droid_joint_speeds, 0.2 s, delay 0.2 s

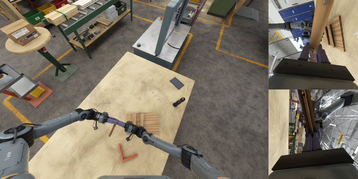R joints 9 16 -77 69 16 46 88, 300 135 163, 35 91 24, -46 -6 89, 6. L joints 45 53 -100 84 -20 56 82, 307 152 168, -22 -96 -20, 46 8 -88, 28. Torso joints 579. Base. Head 0 64. Camera 222 0 930, 44 0 -90, 0 -100 0

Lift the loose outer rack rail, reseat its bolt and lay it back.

[0.00, 0.00, 0.00, 0.00, 0.00, 0.00, 0.00, 0.93, 0.00, 0.00, 0.00, 0.00, 0.00, 0.00, 0.00, 1.00, 0.000, 0.000, 0.000, 0.00, 0.00, 0.00]
